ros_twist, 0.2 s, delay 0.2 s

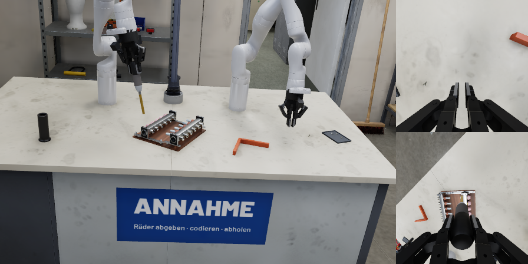R 446 -162 1066, 13 21 -97, -56 -79 -24, 31. L 377 523 837, 15 0 -99, 5 -100 0, 11. Camera 2093 -18 1566, -90 7 -42, 4 100 7

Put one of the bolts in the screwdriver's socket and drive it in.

right_twist: {linear: {x: 0.000, y: 0.000, z: 0.000}, angular: {x: 0.00, y: 0.00, z: 0.00}}
right_gripper: {position: 0.001}
left_twist: {linear: {x: -0.001, y: 0.025, z: 0.002}, angular: {x: -0.01, y: 0.04, z: 0.68}}
left_gripper: {position: 0.011}
